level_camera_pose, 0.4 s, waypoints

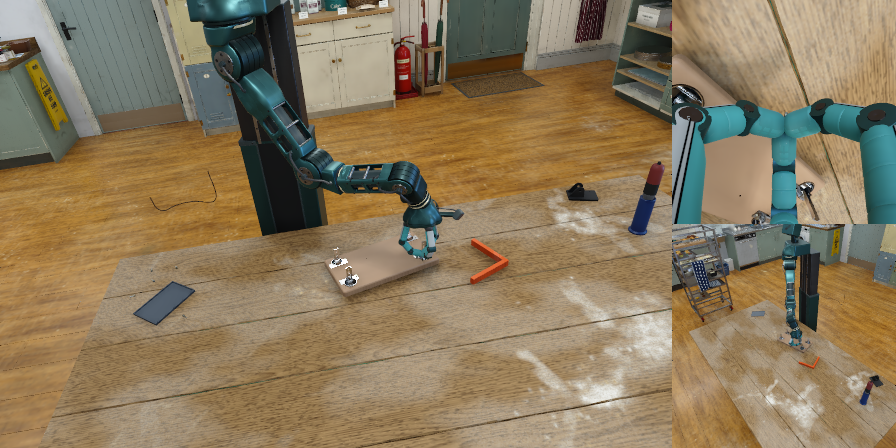R 147 781 951, -3 96 -27, -70 -21 -68, 0, tips 0 -8 136, 7 4 136, -8 4 136. Base. Camera 870, -6 56 82, 99 11 0
R537695488497596473430479432000t500500500i500500500m500500500 B500500500

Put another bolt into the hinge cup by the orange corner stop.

R546696512480598505420487441000t500501499i498499499m501499499
